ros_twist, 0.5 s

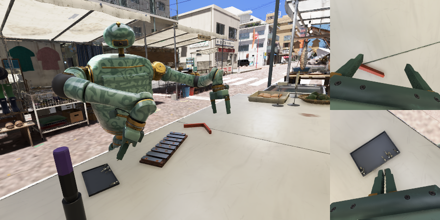R 544 -206 65, -21 -44 -87, -93 37 4, 6. L 504 412 103, 21 0 -98, 96 -18 20, 105. Base. Camera 1112 -370 374, -81 53 -25, 56 83 -5

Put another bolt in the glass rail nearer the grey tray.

right_twist: {linear: {x: -0.035, y: 0.159, z: 0.015}, angular: {x: 1.01, y: -0.35, z: 0.08}}
right_gripper: {position: 0.000}
left_twist: {linear: {x: 0.000, y: 0.000, z: 0.000}, angular: {x: 0.00, y: 0.00, z: 0.00}}
left_gripper: {position: 0.105}
cmd_vel: {linear: {x: 0.000, y: 0.000}, angular: {z: 0.000}}
